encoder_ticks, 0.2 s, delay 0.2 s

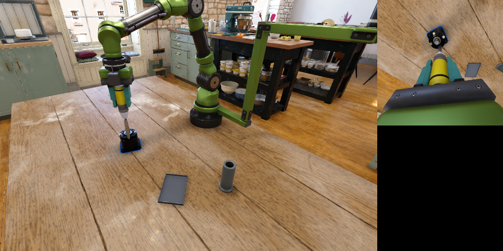R joints 2 16 2 94 -25 84 -80, 413 -1 212, 1 1 -100, -83 55 0, 34. Camera 601 621 494, -53 -67 -52, -79 61 1
2069,2227,2071,3113,1767,3002,1134,34

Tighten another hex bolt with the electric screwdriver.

2070,2230,2071,3117,1770,2992,1137,0
